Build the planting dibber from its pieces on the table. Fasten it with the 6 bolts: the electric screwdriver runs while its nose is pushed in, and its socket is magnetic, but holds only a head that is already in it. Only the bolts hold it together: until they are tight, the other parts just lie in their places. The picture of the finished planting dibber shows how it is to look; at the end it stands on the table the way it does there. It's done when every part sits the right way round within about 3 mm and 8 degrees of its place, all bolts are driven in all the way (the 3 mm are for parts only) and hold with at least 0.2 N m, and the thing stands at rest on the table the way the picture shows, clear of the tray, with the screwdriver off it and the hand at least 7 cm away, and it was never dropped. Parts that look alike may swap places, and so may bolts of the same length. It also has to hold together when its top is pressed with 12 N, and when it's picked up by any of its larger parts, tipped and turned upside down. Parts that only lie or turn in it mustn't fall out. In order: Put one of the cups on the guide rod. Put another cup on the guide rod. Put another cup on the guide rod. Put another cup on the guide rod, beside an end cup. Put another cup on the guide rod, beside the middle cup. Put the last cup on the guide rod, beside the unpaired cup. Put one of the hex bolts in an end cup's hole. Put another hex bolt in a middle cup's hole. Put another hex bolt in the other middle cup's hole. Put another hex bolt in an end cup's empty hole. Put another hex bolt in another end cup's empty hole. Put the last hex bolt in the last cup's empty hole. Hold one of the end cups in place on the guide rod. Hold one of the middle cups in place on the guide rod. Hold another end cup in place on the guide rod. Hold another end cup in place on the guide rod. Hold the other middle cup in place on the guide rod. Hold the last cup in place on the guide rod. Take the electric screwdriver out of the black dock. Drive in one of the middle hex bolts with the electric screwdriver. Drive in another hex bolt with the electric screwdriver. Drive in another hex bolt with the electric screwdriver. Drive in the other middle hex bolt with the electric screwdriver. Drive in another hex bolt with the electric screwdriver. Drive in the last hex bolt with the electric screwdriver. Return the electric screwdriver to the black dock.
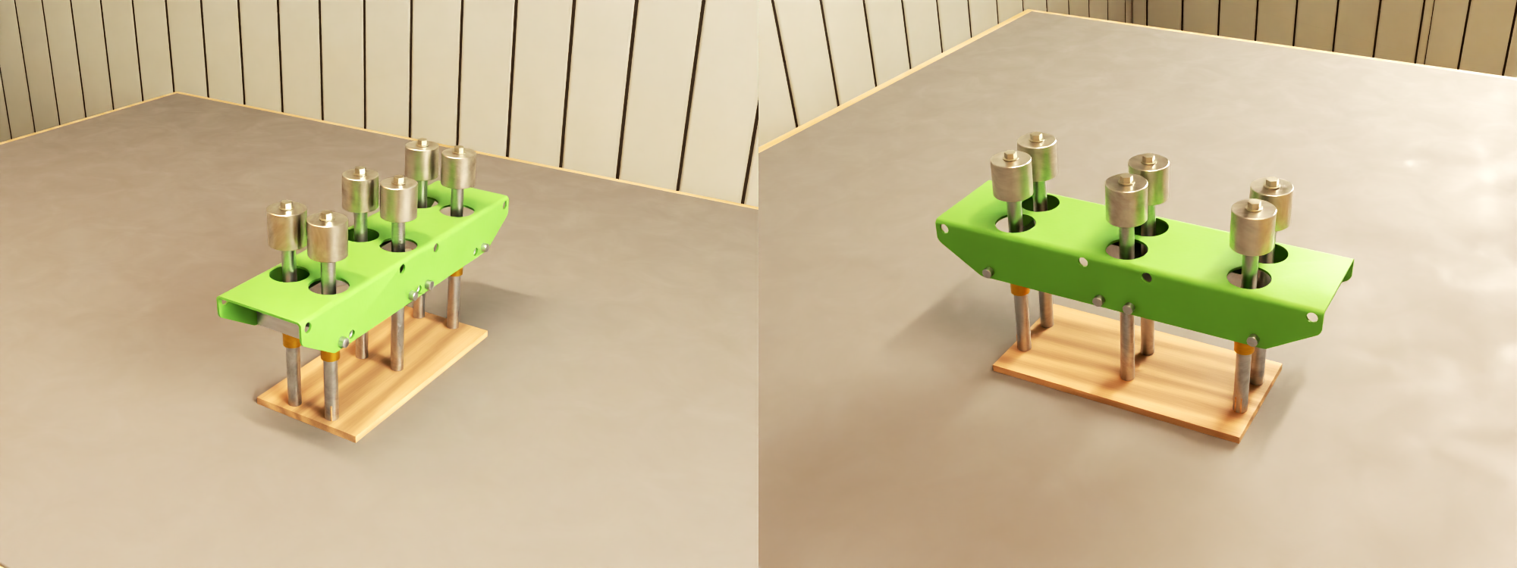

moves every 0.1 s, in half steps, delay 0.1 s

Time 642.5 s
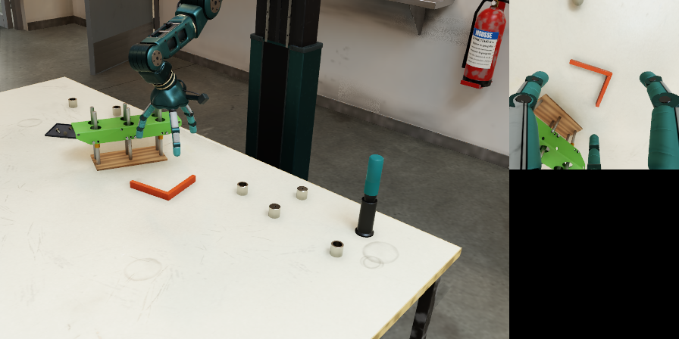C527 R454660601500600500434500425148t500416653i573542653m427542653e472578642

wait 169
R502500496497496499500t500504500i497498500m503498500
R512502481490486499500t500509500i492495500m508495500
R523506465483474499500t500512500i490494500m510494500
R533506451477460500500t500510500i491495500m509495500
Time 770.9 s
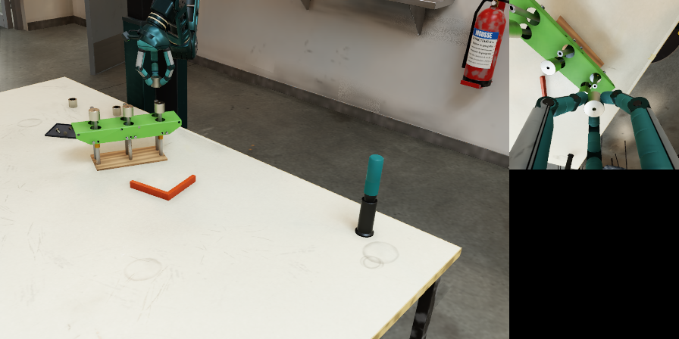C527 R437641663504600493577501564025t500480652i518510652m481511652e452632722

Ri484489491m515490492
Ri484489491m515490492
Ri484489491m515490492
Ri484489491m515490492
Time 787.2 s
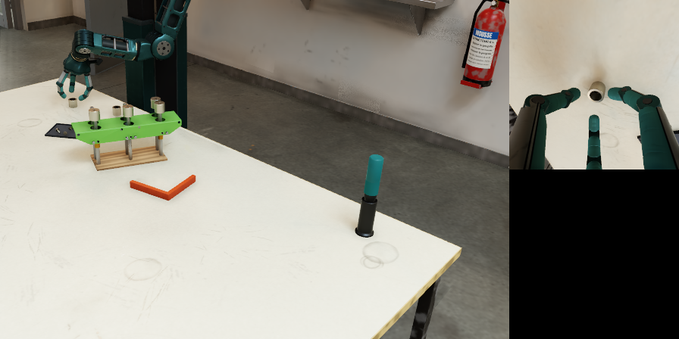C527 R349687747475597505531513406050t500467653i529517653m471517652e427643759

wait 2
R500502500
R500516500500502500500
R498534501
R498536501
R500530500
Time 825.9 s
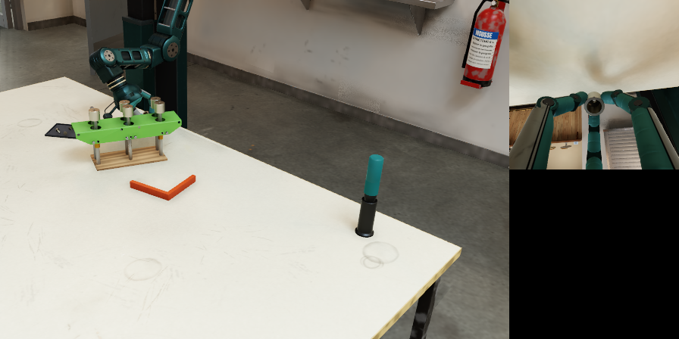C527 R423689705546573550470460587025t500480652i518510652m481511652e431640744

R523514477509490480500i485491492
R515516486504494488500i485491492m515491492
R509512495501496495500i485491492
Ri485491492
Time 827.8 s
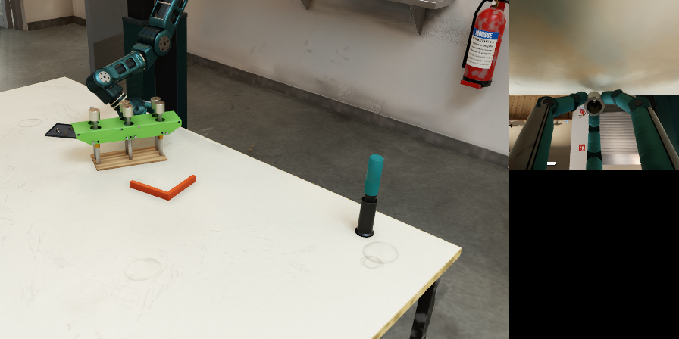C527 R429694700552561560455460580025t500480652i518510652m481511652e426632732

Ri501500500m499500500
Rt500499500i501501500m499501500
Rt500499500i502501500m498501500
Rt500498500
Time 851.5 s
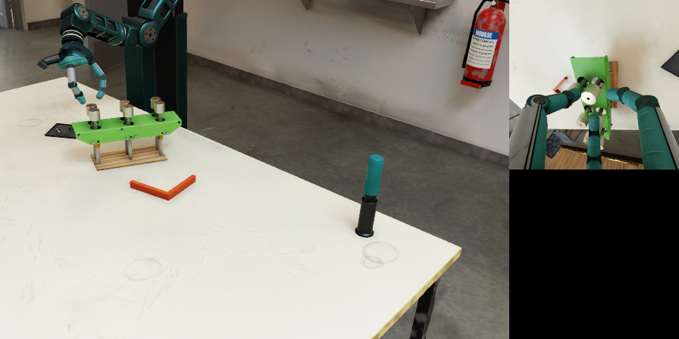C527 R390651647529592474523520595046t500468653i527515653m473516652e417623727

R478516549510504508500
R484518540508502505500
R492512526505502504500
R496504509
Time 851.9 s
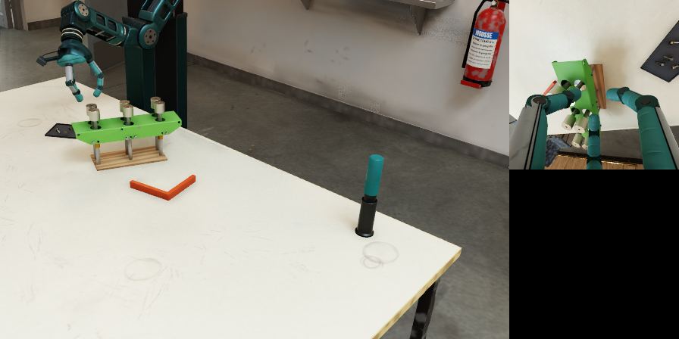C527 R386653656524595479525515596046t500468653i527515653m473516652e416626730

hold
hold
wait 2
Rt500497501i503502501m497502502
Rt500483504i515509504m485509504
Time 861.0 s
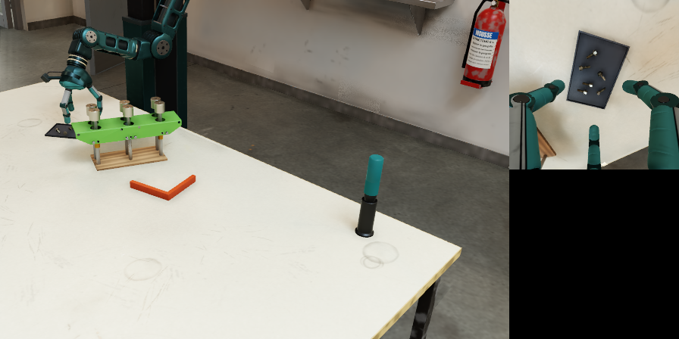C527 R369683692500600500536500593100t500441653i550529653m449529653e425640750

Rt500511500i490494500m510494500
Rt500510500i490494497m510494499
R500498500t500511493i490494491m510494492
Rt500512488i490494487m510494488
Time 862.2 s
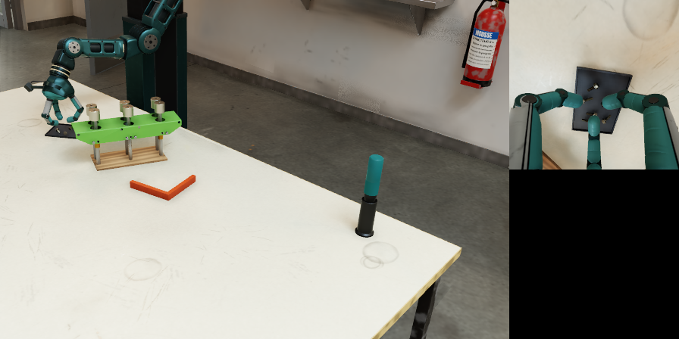C527 R356692689501600501547499588030t500473637i519511637m481511637e416633744

R500502500t500505500
Rt500504500
Rt500500499i498499499m503499499
Rt500500499
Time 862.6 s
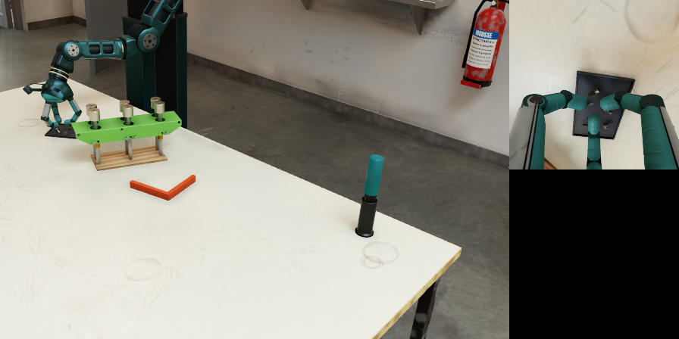C527 R355693689501600500547500588022t500480637i516509637m484510637e415633744

Rt500501500i500500499m501500500
Ri501500500m499501500
hold
Rt500501500
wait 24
R494502501
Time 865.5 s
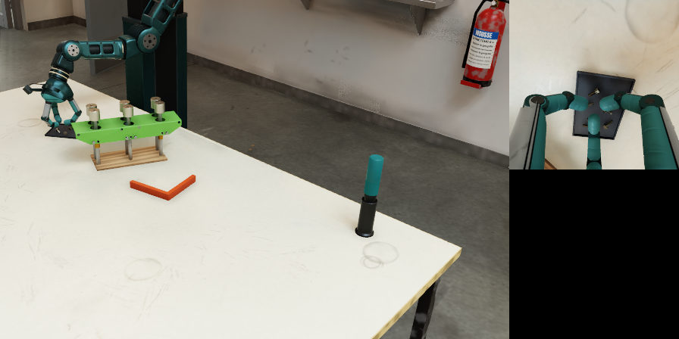C527 R355693689500600500547500588020t500481637i516509636m484509636e416633744

R488504503
R484506505501502502500
R486510504
R490516503
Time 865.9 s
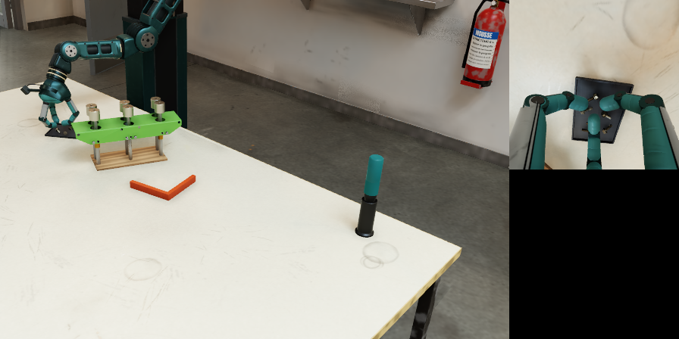C527 R352694689500600500548500588020t500481637i516509636m484509636e414632744

R497520502500502500500
R498520501
R500518500
R500512500
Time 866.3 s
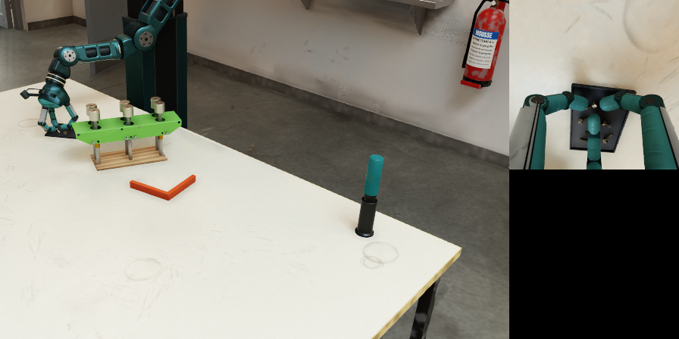C527 R351698690500600501549499587020t500481636i516509636m484509636e413631743

hold
hold
R500500500t500501500m501500500
Rt500505500i496498500m504498500
hold
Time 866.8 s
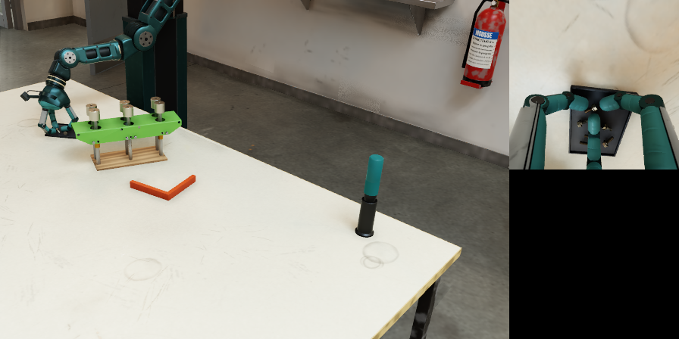C527 R352700690500600501549500587020t500482636i516509636m484509636e413631743

Rt500505500i496498500m504498500
Rt500504500i496498500m504498500
Rt500504500i496498500m504498500
Rt500504500i496498500m504498500
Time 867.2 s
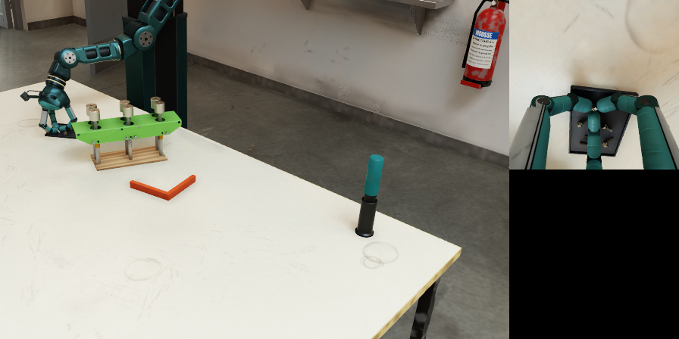C527 R351699690500600501549500587009t500488636i511507636m489507636e413631743

Rt500505500i498499500m502499500
Rt500501499i498499498m502499498
Rt500502497i495497496m505497496
Rt500503496i492496494m507496494
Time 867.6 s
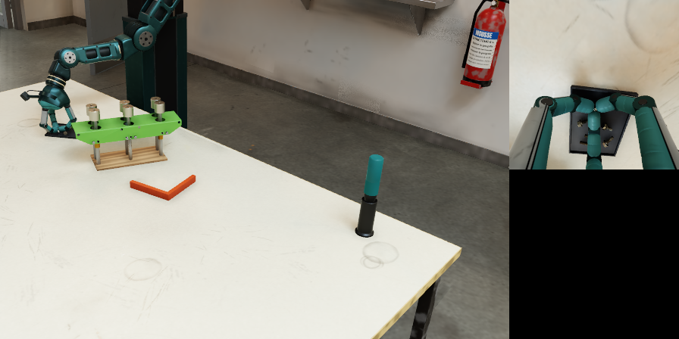C527 R351699690500600501549500587005t500490637i510506637m490506637e413631743

hold
R499498503i493496495
R499498505
R497500507i494497496m505497496
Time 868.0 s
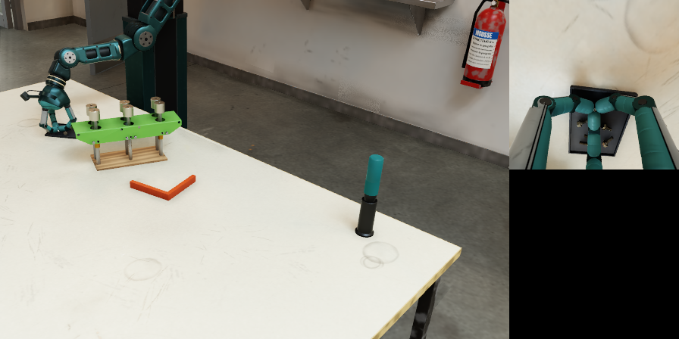C527 R351699690500600501549500587004t500490636i510506636m491505636e413631743

Rt500501499i497498498m502499498
Rt500499500i501500500m499500500
hold
Rt500498500i502501500m498501500
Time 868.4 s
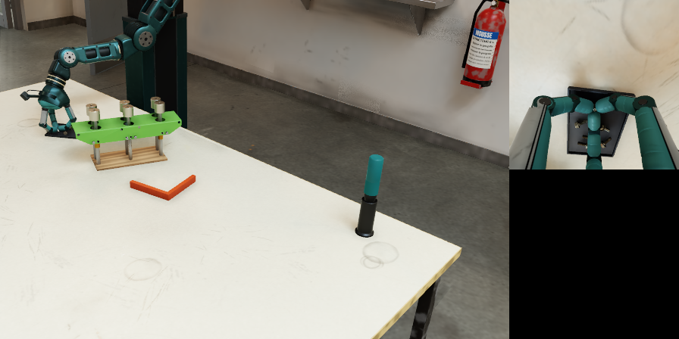C527 R351699691500600501549500587006t500489636i511506637m490506636e413631744

Rt500497500i502501500m498501500
Rt500496500i504502500m496502500
Rt500495500i504502500m496502500
Rt500496500
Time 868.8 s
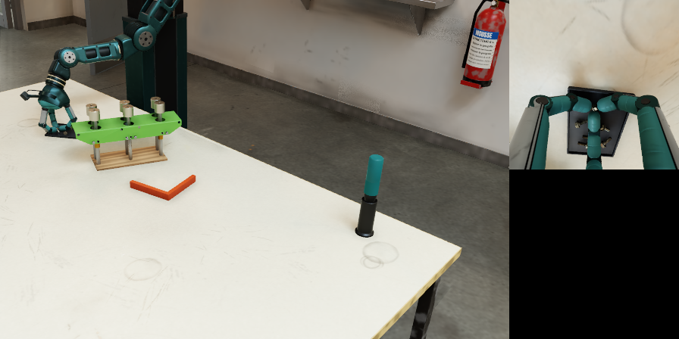C527 R351699691500600501549500587013t500486636i513508636m487507636e413631744

Rm498501500
hold
R500502500
R500504500
R500506500
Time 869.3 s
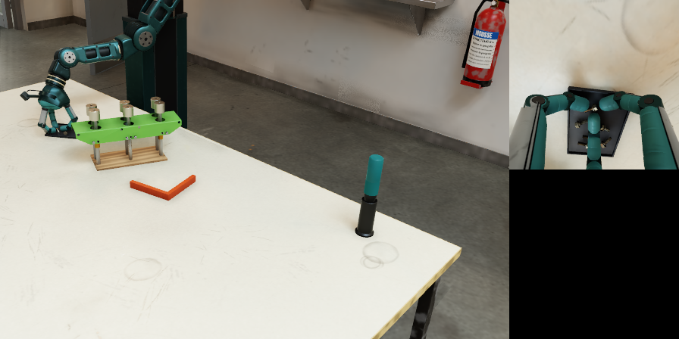C527 R351700691500600501549500587018t500483636i515509637m485509636e413631744

R500506500
R500506500
Rt500499501
Rm499501501
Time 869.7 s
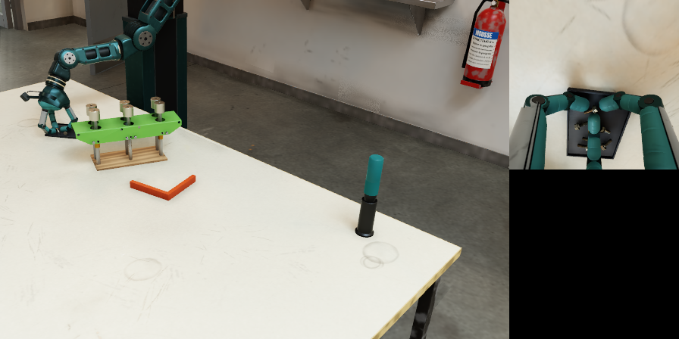C527 R351700691500600500549500587018t500483636i515509636m485509636e412631744

hold
Ri501501501
Rt500498501
hold
Rt500502501i499499501m501499501
Rt500504501i496498501m503498501
hold
Rt500504500i496498500m504498500
Rt500504500i496498500m504498500
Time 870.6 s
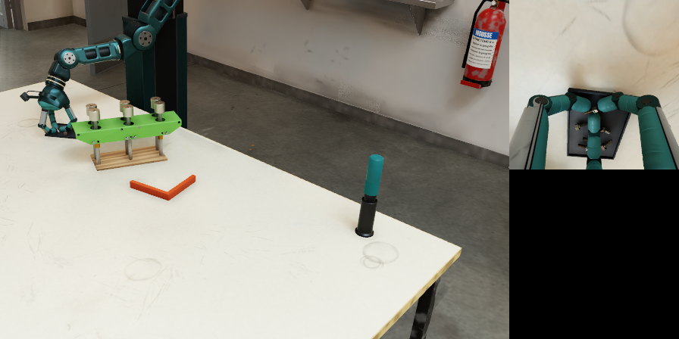C527 R351700691499600500549500587012t500486636i512507636m487507636e412631743

R503504501t500504500i496498500m504498500
R503500501t500499500i500500501m500500501
R503496501t500500499i498499498m502499498
R503492501t500502497i495497495m505497496
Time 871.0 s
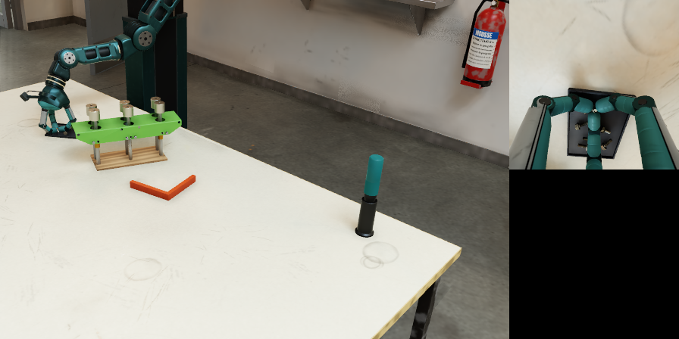C527 R351700691500600500549500587007t500489637i510506637m490506637e412631744

Rt500505497i493496495m506496495
Ri494497496
Rt500503498
hold
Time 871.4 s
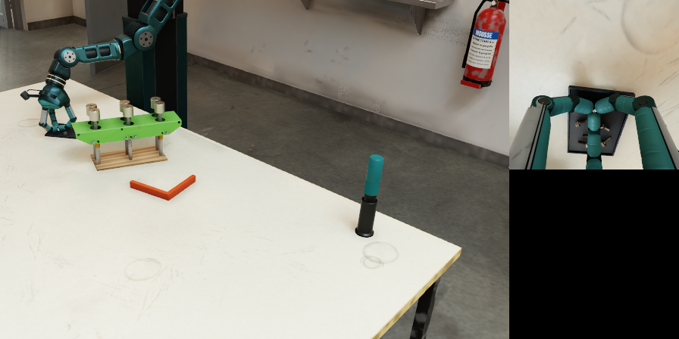C527 R351699691500600501549500587005t500489635i509505636m490505635e413631744

hold
hold
R500496500t500503498i493496495m506497496
R504484500501498502500t500506496i490494492m509495493
R511468498500494504500
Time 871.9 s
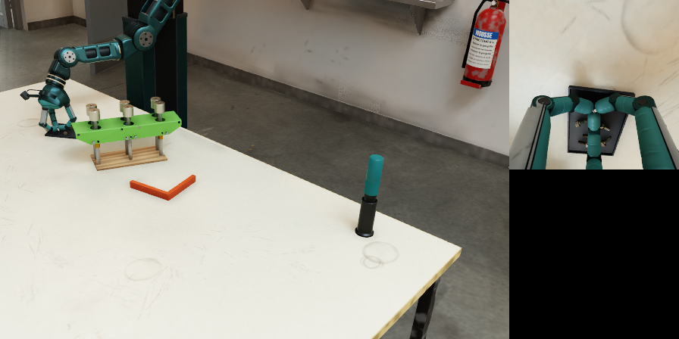C527 R351699691500600501549500587005t500489635i509505636m491505635e413631744

R525456492500484512500m509495493
R544452485498474520500
R557452482498466524500
R560454480498462527500
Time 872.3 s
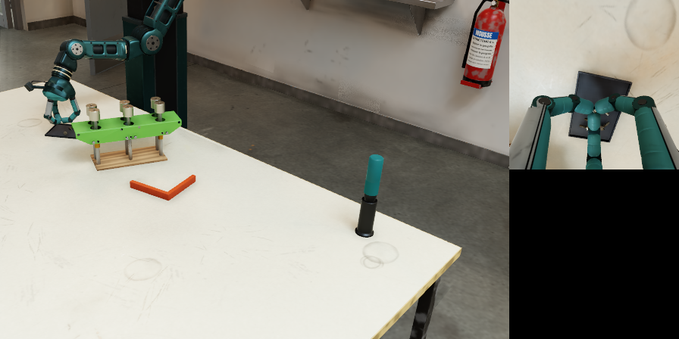C527 R356690689491600500539504592004t500490635i509505635m491505635e420636746

R559456478498460527500
R562458479499460526500
R562458479499460526500
R560460480498460527500
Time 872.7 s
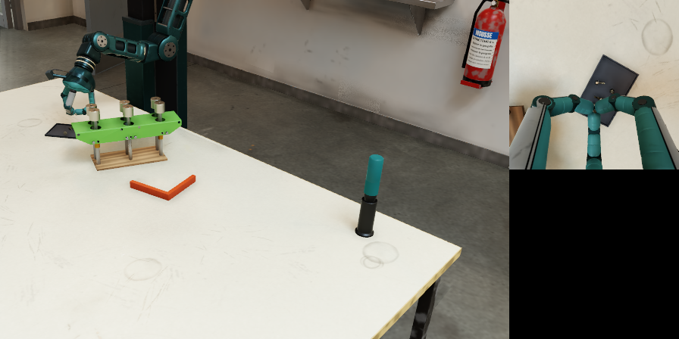C527 R368680684472596493509510599004t500490635i509505635m491505635e432642751

R561462481498462527500
R562462483498462527500
R562460483498462527500
R561460481498460527500
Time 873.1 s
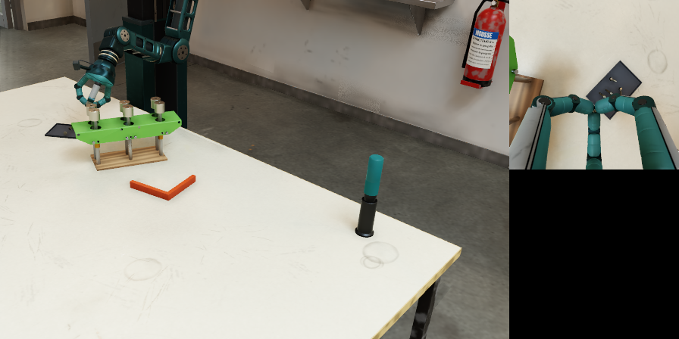C527 R381671680456588481478510597004t500490635i509505635m491505635e441646756

R559464481498460527500
R557466479497462525500
R560466480497462525500
R561466481498460527500
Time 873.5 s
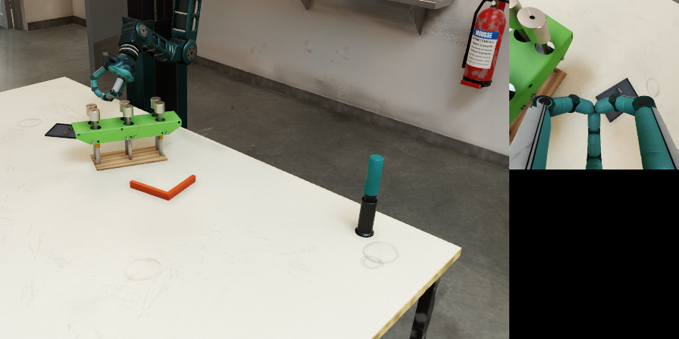C527 R394663675447577465450505586004t500490635i509505635m491505635e447647761

R560468482498460527500
R559466481498462527500m509496494
R559468481499462526500m509496494
R557470482498462527500m509496494
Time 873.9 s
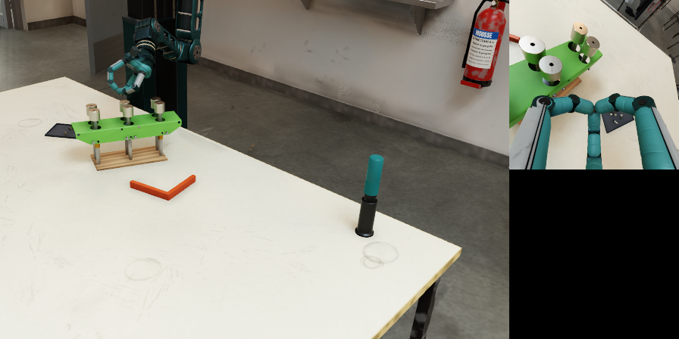C527 R407655671445565448427493568004t500490635i509505635m491505635e451648765

R557474482498460527500m509496494
R559476481498460527500t500506496m509496494
R557476479498462527500m509496494
R557480479498462527500m509496493
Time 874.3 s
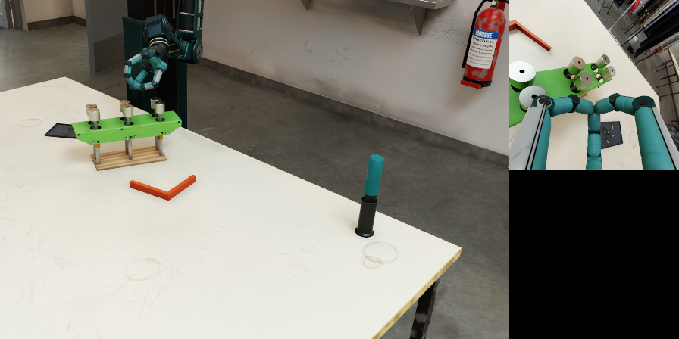C527 R419649666450553431414477545004t500490635i509505635m491505635e452648767

R556484480498462527500m509496493
R551492480498464524500m509496493
R540506485500472519500m509496494
R527520491498480513500m509496494
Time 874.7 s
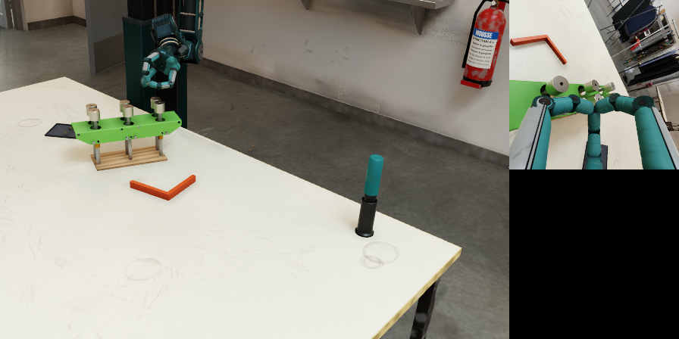C527 R432645661461543418411460521003t500490635i509505635m491505635e453648766

R514526496500490507500m509496494
R503524498m509496494
R500514500m509496494
R500506500m509496493
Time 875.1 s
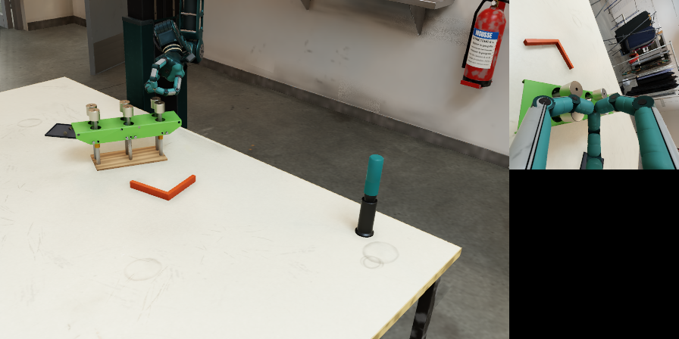C527 R436650660466540415412454513003t500490635i509505635m491505635e453648768

Rm509497493
Rm509497494
Rm509497494
Rm509497494
Rm509497494
Rm509497494
Rm509497494
Rm509497494
Rm509497494
Rm509497494
Rm509497494
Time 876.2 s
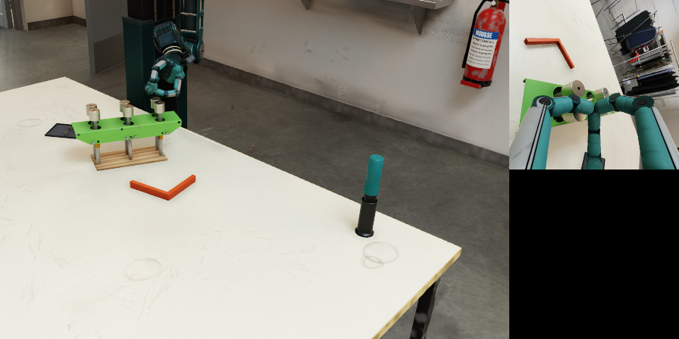C527 R436650660466541415412454513003t500490635i509505635m492505635e454648769

R500502500m509497494
R502506499m509497494
R502512499m509497494
R502510499m509497494
R502506499m509497494
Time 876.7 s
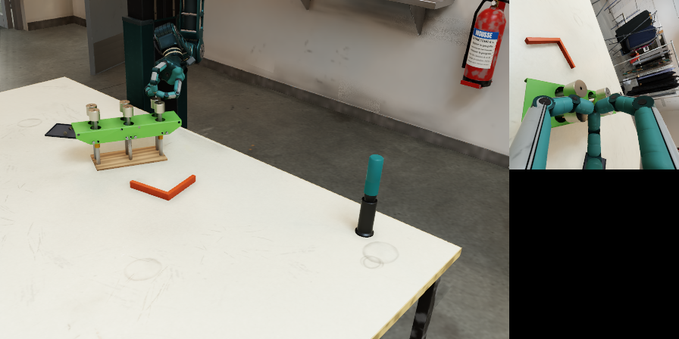C527 R436652660466541415412454513003t500490635i509505635m492505635e454649769

R499504498500498500500m509497494
Rm509497494
R499502498m509497494
R500502496m509497494
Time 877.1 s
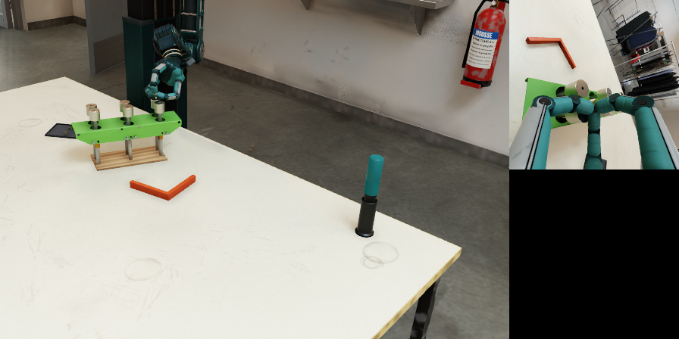C527 R436653659467541415412454512003t500490634i509505635m492505635e454649769

Ri489494492m509498494
R499502498496500500500m509498494
R500500500488500503500m509498494
R501500502484500505500m509498494
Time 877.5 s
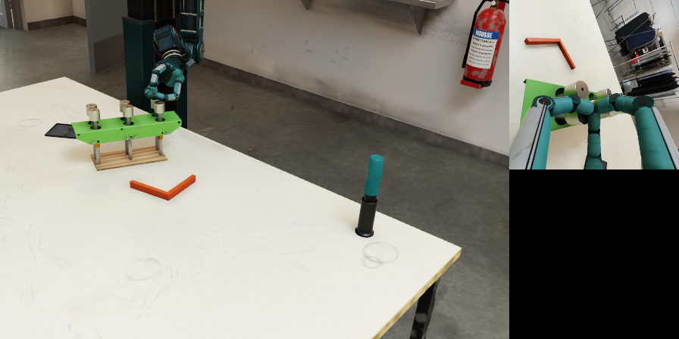C527 R436653659467539414412454514003t500490634i509505635m492505635e454649769

R502500503484500508500m509498494
R502502503482500509500m509498494
R502502503483500506500m509498494
R502502503484500505500m509498494
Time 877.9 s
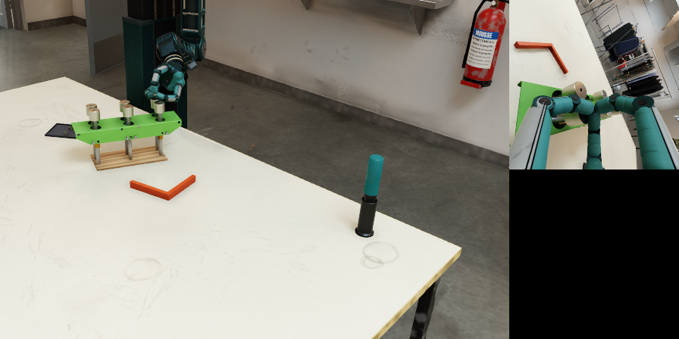C527 R436653659465525410415452520003t500490634i509505635m492505635e455649775

R502502503489500505500m509498494
R502502503493500504500m509498494
Rm509498494
Rm509498494
